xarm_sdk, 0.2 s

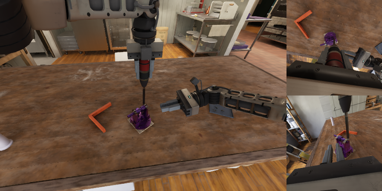R 442 -137 129, 0 98 -21, 100 0 -1, 12. L 501 -64 253, 1 0 -100, 1 -100 0, 37. Base. Camera 124 -11 476, 75 -10 -65, -13 -99 0
right.set_servo_cartesian([441.9, -137.5, 129.0, -178.5, -77.9, 88.5])
right.set_gripper_position(93)
left.set_servo_cartesian([501.3, -63.6, 253.2, -179.9, -0.6, 0.3])
left.set_gripper_position(284)
base.move(0.0, 0.0, 0.0)

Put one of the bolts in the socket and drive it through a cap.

right.set_servo_cartesian([441.9, -137.5, 128.9, -178.5, -77.8, 88.6])
left.set_servo_cartesian([501.3, -63.7, 251.8, -179.9, -0.6, 0.3])
left.set_gripper_position(0)
base.move(0.0, -0.1, 0.0)
